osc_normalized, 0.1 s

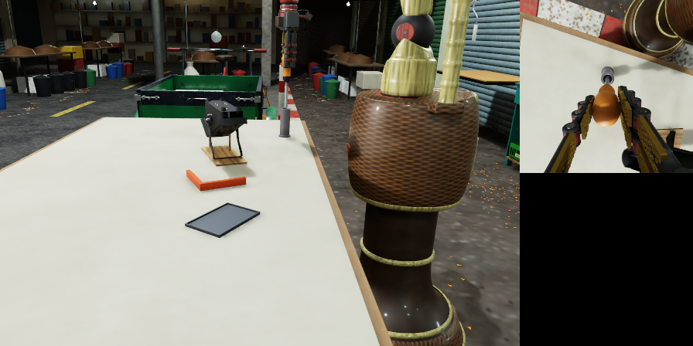R 413 -291 292, 0 -1 -100, -37 93 -1, 36. Base. Camera 436 1399 400, 4 -95 -31, -100 -5 1

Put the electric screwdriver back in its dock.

[0.000, 0.002, -0.068, -0.006, -0.006, 0.000, 0.70, 0.000, 0.000, 0.000]
